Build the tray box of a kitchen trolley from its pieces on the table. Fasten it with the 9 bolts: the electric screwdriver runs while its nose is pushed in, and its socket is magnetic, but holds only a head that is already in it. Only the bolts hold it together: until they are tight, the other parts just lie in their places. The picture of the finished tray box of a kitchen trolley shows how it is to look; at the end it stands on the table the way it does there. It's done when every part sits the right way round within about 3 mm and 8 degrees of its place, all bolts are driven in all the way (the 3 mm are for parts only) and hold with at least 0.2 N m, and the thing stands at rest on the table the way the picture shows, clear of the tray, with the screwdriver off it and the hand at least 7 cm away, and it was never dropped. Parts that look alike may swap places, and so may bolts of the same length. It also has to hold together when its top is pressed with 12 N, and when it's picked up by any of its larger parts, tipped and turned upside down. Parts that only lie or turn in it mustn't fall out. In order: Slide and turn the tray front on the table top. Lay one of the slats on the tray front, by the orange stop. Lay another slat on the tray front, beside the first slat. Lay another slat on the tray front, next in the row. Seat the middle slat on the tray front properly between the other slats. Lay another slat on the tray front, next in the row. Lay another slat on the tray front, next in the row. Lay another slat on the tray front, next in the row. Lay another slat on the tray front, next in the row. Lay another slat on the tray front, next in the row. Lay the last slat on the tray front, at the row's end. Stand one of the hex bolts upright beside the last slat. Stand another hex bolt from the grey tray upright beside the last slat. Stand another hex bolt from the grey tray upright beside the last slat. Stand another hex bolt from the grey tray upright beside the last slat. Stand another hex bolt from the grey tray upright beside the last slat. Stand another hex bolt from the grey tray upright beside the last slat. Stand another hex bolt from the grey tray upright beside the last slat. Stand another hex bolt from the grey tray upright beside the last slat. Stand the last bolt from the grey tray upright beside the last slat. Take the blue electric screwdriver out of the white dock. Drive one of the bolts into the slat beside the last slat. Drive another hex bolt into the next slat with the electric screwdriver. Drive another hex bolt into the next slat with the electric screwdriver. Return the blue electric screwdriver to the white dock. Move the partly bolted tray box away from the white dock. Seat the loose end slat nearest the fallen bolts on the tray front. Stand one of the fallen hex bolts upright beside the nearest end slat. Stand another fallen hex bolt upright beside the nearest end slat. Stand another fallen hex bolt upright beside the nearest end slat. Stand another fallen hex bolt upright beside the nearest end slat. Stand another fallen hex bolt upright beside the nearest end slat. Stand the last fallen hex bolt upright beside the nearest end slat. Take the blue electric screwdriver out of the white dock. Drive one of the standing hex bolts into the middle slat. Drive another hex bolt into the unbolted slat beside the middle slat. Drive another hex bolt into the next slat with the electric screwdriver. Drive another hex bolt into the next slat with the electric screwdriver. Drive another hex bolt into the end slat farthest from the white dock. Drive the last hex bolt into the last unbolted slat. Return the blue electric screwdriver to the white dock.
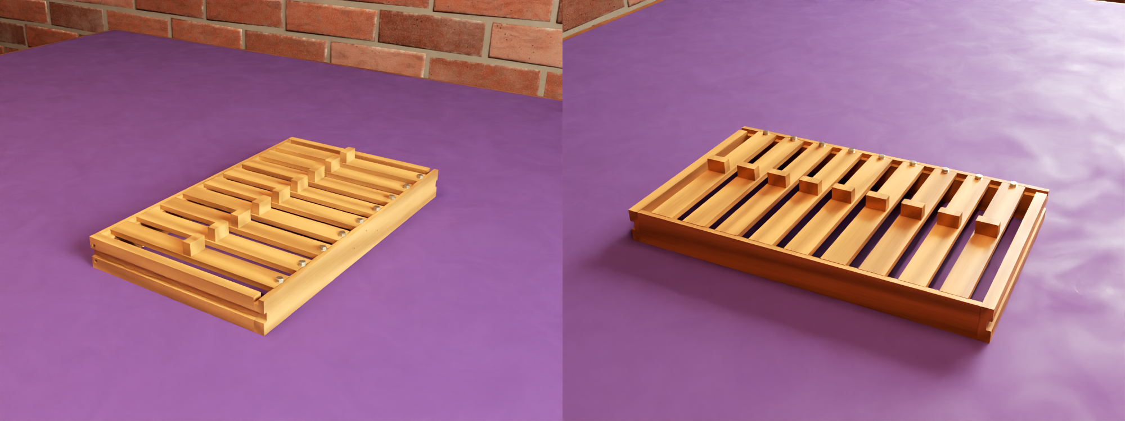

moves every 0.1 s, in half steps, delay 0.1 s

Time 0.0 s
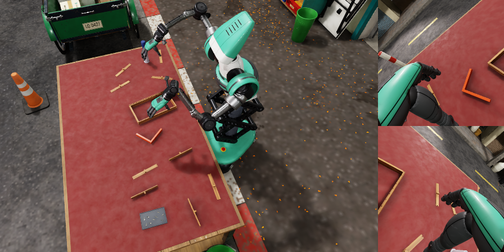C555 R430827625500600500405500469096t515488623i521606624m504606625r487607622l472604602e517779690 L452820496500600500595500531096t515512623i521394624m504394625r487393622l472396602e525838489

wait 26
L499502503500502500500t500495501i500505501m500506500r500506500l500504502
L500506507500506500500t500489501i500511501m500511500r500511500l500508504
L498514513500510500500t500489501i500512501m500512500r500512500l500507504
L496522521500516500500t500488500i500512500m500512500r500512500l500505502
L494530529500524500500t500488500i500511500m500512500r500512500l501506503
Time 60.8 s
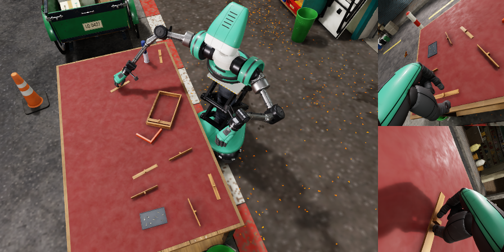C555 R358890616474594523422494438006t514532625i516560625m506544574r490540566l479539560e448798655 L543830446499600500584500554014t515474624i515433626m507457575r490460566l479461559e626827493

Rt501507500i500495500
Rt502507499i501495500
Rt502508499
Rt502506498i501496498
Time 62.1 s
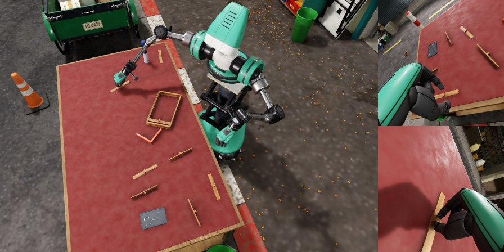C555 R358890616474594523422494438000t513537625i516555625m506544568r490540560l479540554e448798655 L543830446499600500584500554014t515474624i515433626m507457575r490460566l479461559e626827493

R500482500m500501498r500501499
R499464503r500501499
R501444502
R500424500500498500500r499501499
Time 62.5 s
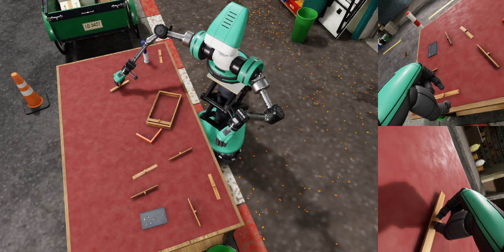C555 R358887616474594523422494438000t513537625i516555625m506545565r490541558l478541552e449796657 L543830446499600500584500554014t515474624i515433626m507457575r490460566l479461559e626827493

R500422500
R500438500
R502462499
R500484500
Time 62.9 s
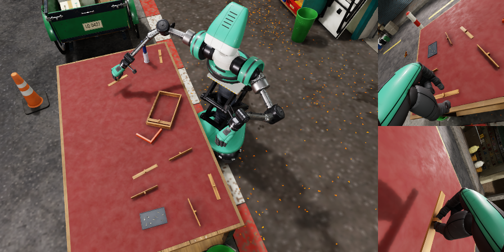C555 R358872616474594523422494437000t513537625i516555625m506545565r490542557l478541552e453794664 L543830446499600500584500554014t515474624i515433626m507457575r490460566l479461559e626827493

R500496500
hold
hold
hold
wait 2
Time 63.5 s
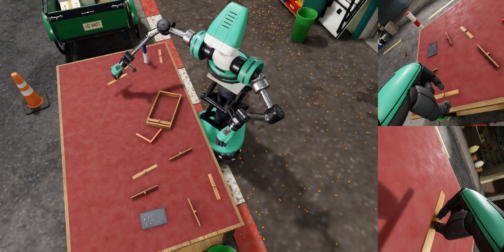C555 R358870616474594523422494437000t513537625i516555625m506545565r490542557l478541552e453793665 L543830446499600500584500554014t515474624i515433626m507457575r490460566l479461559e626827493

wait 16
R504500495500496500500
R510500490500492500500
R522500483500486500500
R532498475500478500500
R540500465500472500500
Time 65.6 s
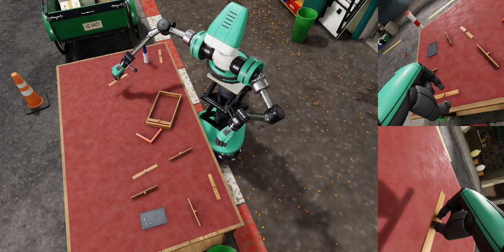C555 R360870613473594522426494433000t513537625i516555625m506545565r490542557l478541552e454794667 L543830446499600500584500554014t515474624i515433626m507457575r490460566l479461559e626827493

R546500460500468500500
R548500456499466498500e511528524
R549500453499464498500e507506512
R548500456500464500500e506496506 Le499502498
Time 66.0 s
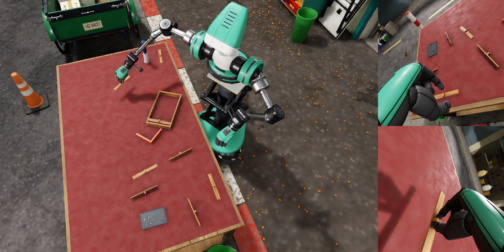C555 R369870605468594515443494418000t513537625i516555625m506545565r490542557l478541552e457800672 L543830446499600501584500554014t515474624i515433626m507457575r490460566l479461559e626827493

R549502460500466500500
R547502457499466498500
R546496455499464498500
R549500458499464498500
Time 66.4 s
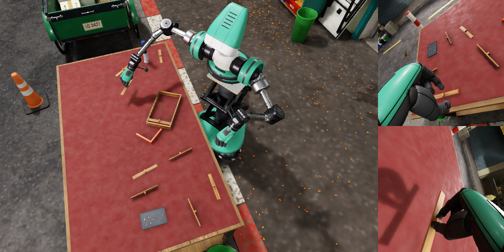C555 R379870595465594506467494406000t513537625i516555625m506545565r490542557l478541552e457800674 L543830446499600500584500554014t515474624i515433626m507457575r490460566l479461559e626827493

R549500458500466500500
R548498456500466500500
R548500456499464498500e503566498
R546500455499464498500
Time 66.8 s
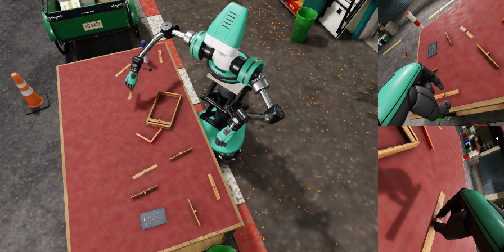C555 R390870585465594497493494400000t513537625i516555625m506545565r490542557l478541552e458809675 L543830446499600500584500554014t515474624i515433626m507457575r490460566l479461559e626827493

R547500457500466500500
R547502457500466500500
R547500457500466500500
R546500455499466498500
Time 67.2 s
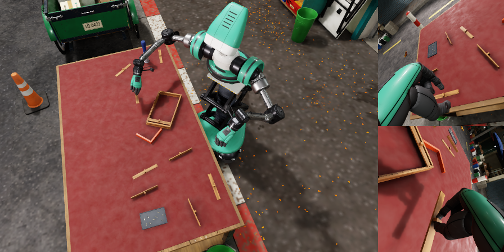C555 R400870575467594488519494402000t513537625i516555625m506545565r490542557l478541552e458821672 L543830446499600500584500554014t515474624i515433626m507457575r490460566l479461559e626827493

R547500457499466498500
R547500457500464500500
R548500456500464500500
R547500454500466500500
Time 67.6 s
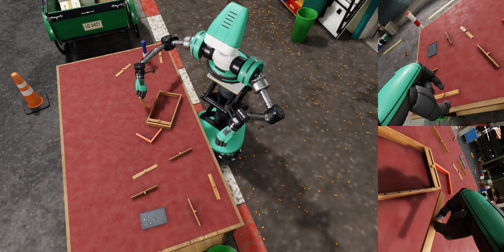C555 R411870565471594480544494410000t513537625i516555625m506545565r490542557l478541552e457830665 L543830446499600500584500554014t515474624i515433626m507457575r490460566l479461559e626827493

R547502457500466500500
R545500458499466498500
R547500457501466497500
R546500455500466500500
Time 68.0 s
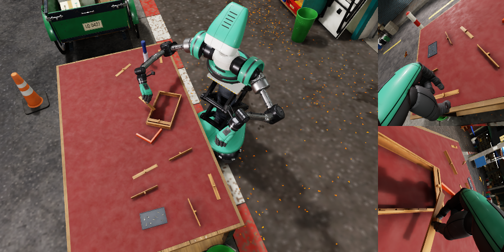C555 R421870556478594473565494425000t513537625i516555625m506545565r490542557l478541552e455837656 L543830446499600500584500554014t515474624i515433626m507457575r490460566l479461559e626827493

R546498455500466500500
R546498455500464500500
R546498455500464500500
R546500455500466500500
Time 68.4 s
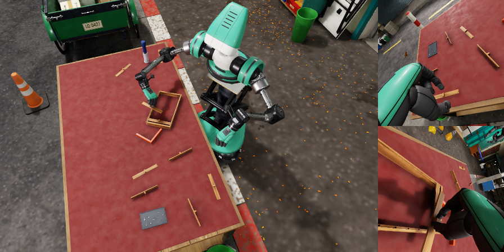C555 R432870546485594468583494445000t513537625i516555625m506545565r490542557l478541552e454841644 L543830446499600500584500554014t515474624i515433626m507457575r490460566l479461559e626827493

R544500456500466500500
R540506461500468500500
R532510468500472500500
R522518478500482500500
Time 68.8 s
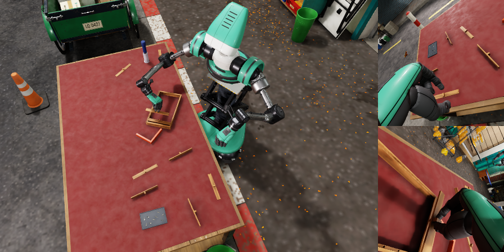C555 R441871536494594466594494467000t513537625i516555625m506545565r490542557l478541552e454842631 L543830446499600500584500554014t515474624i515433626m507457575r490460566l479461559e626827493

R514526488
R507530496
R502530499
R500522500
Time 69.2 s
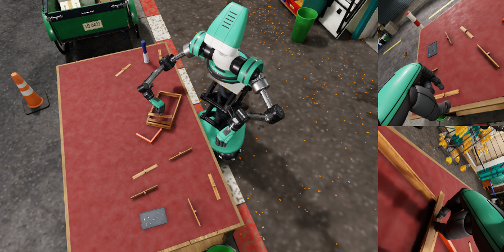C555 R445876533497594466597494475000t513537625i516555625m506545565r490542557l478541552e455844626 L543830446499600500584500554014t515474624i515433626m507457575r490460566l479461559e626827493

R501514502
hold
hold
hold
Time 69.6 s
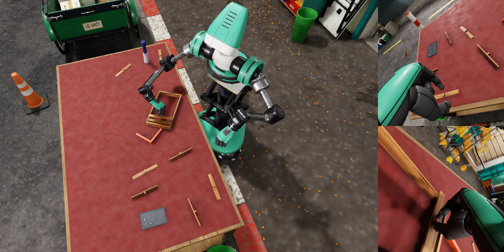C555 R445880533496594465597494475000t513537625i516555625m506545565r490542557l478541552e456845627 L543830446499600500584500554014t515474624i515433626m507457575r490460566l479461559e626827493

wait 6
R500500500
hold
hold
hold
hold
hold
R501500502499502498500
R503506505496510498500
R504510507495512496500e501506530
